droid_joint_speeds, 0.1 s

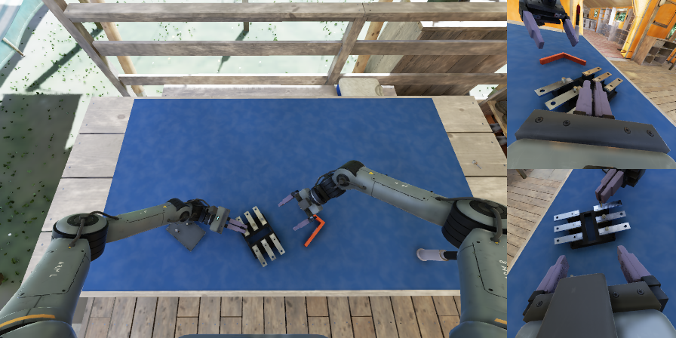R joints 56 43 -98 83 -50 28 6, 343 -141 108, -38 64 -67, 86 50 -1, 94. L joints 44 32 -110 68 -8 58 -155, 294 40 77, -32 -93 -16, -95 32 1, 8. Torso joints 555. Base. Head 0 68. Camera 217 0 903, 37 0 -93, 0 -100 0

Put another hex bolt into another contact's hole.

[0.00, 0.00, 0.00, 0.00, 0.00, 0.00, 0.00, 0.00, -0.01, -0.02, 0.00, -0.04, 0.00, 0.02, 0.00, 0.94, 0.000, 0.000, 0.000, 0.00, 0.00, 0.00]
